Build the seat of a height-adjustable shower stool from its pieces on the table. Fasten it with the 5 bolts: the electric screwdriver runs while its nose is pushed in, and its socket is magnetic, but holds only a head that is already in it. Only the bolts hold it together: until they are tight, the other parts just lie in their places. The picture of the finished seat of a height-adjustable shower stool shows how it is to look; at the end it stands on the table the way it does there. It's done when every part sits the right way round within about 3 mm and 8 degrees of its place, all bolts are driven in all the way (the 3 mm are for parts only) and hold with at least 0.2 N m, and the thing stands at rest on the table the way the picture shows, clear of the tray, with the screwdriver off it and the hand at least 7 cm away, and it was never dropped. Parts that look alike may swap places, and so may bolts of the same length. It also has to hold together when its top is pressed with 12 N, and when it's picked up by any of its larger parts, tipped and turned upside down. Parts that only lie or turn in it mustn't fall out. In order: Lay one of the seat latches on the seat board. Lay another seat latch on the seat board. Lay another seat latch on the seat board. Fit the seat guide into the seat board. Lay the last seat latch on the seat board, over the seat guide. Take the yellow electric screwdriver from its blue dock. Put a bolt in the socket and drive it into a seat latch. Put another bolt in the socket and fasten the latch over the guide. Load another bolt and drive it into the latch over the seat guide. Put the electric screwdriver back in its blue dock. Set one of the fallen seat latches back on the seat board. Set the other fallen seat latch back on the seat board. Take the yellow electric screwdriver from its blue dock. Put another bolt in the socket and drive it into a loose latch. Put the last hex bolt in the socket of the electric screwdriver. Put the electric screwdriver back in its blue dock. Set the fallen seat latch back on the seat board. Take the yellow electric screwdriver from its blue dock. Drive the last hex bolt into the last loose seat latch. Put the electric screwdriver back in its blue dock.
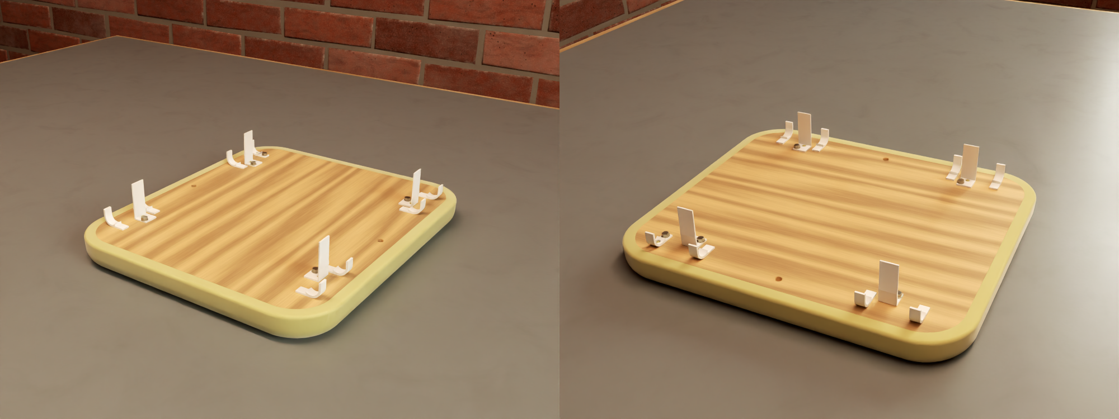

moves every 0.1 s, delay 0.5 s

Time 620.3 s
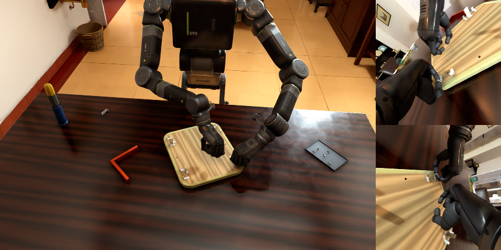C542 R521723446477592468581499441005t518532606i518562608m506543574r490540566l479539560e454681525 L551727437482597482589524538000t517462606i519449608m507455565r490458557l478459552e614673520

hold
hold
hold
hold
hold
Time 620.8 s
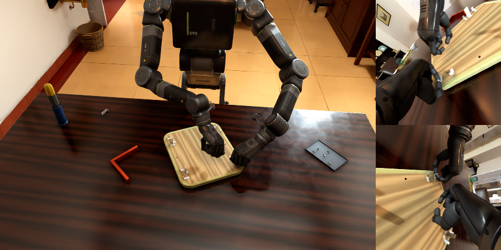C542 R521723446477592468581499441005t518533606i518562608m506543574r490540566l479539560e454681525 L551727437482597482589524538000t518462606i520449607m507455565r490458557l478459552e614673520

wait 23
Lt501497499
L499498501i500502499
Lt500498499
L500498502t500499500i500501500
Lt500501500i501500500
Lt500501500i500499500
L500498501t500502500i500498500
L501497501
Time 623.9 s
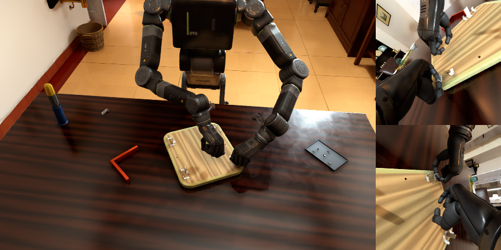C542 R521723446477592468581499441005t518533606i518562608m506543574r490540566l479539560e454681525 L551727438482597482589524538000t518462606i520449608m507455565r490458557l478459552e614673520

L500496501
L499495501t500501500i499495500m500501504r500500502l500502502
L499494501t500499500i499496500m500501507l500502504
L499492501t500502500i499494500m500501507r500501506l500501504
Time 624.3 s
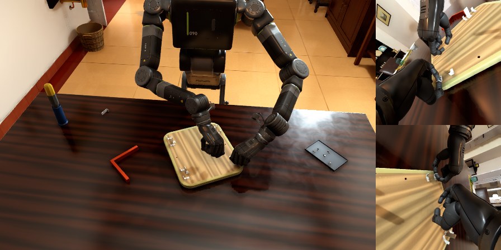C542 R521723446477592468581499441005t518533606i518562608m506543574r490540566l479539560e454681525 L551727438482597482589524538000t518464606i520448608m507455565r490458557l478459552e614672521

L499490501m499500505r500500504
L499492501r500499503l501500502
Lr500500502
Lm500500501l500500502
